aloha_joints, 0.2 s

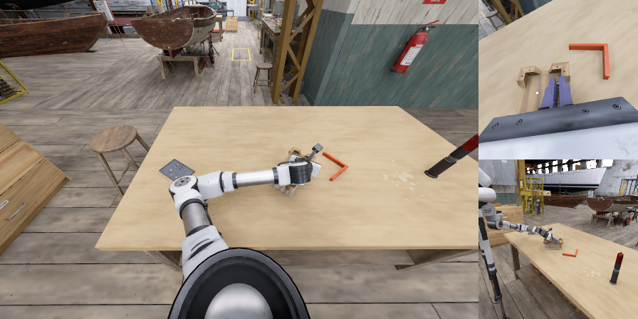R joints -36 68 93 127 159 67 -62, 727 -295 93, 71 -48 -51, -55 -83 1, 6. Torso joints 565. Base. Head 0 46. Camera 251 0 597, 69 0 -72, 0 -100 0
[-0.628, 1.194, 1.617, 2.212, 2.776, 1.177, -1.083, 0.05, 0.565, 0.000, 0.000, 0.000, -0.001, 0.804]

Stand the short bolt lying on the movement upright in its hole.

[-0.606, 1.203, 1.540, 2.197, 2.648, 1.221, -1.103, 0.00, 0.565, 0.000, 0.000, 0.000, -0.002, 0.805]
